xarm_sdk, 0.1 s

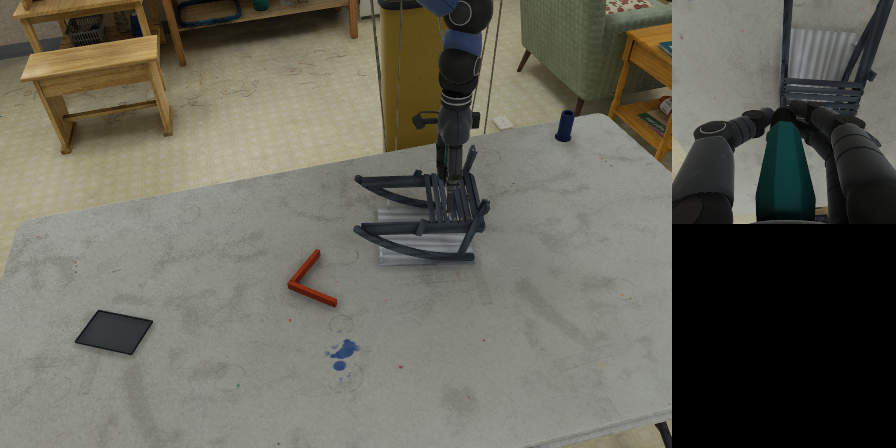R 909 -289 259, 1 -1 -100, -97 24 -1, 18, tips 0 -23 176, 15 15 177, -15 19 177. Base. Camera 1864 -687 1038, -74 11 -66, 20 98 -7
arm.set_servo_cartesian([909.1, -288.9, 259.3, -179.5, -0.4, -103.8])
arm.set_gripper_position(101)
arm.move_thumb(0.0, -23.5, 176.2)
arm.move_index(15.2, 15.3, 177.4)
arm.move_middle(-15.2, 19.0, 177.1)
base.move(0.0, 0.0, 0.0)

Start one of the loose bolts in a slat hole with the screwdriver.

arm.set_servo_cartesian([909.1, -289.6, 251.9, -179.5, -0.2, -103.8])
arm.set_gripper_position(18)
arm.move_thumb(0.0, -2.6, 167.4)
arm.move_index(15.2, -0.2, 171.4)
arm.move_middle(-15.2, 1.0, 169.2)
base.move(0.0, -0.1, 0.0)
